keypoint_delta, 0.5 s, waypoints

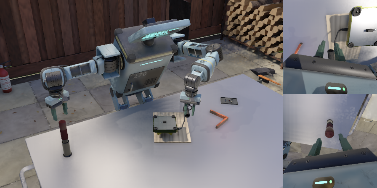R -413 905 1295, 1 100 0, -60 1 -80, 56. L 270 1021 1479, -1 100 -3, -95 0 31, 30. Base. Camera 1170, 0 52 86, 100 0 0

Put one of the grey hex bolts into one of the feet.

R501500501497500499497499499 L570491565505498470493500528 B500500500
